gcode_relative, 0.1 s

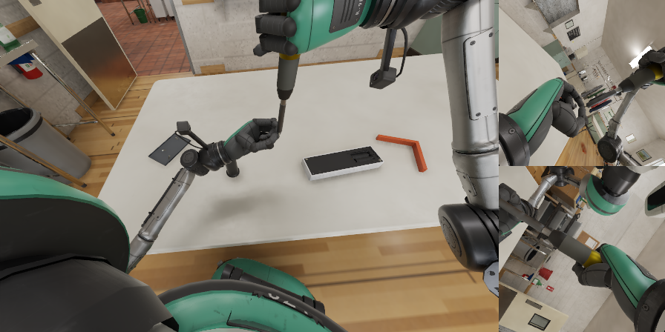R 432 125 416, 35 93 -12, -94 35 -4, 0, tips 36 65 102, 20 36 71, 6 35 69, -9 32 65, -22 32 60. L 411 64 237, -9 -96 27, -100 8 -5, 0, tips 17 -39 107, 19 -52 108, 7 -43 71, -10 -40 64, -21 -39 58. Base. Head 20 46. Camera 141 27 497, 53 24 -81, 34 -94 -5

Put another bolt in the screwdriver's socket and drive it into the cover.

T1 G91 G1 X0.2 Y0.1 Z4.4
T2 M100 (middle) 0.2 -0.1 1.3
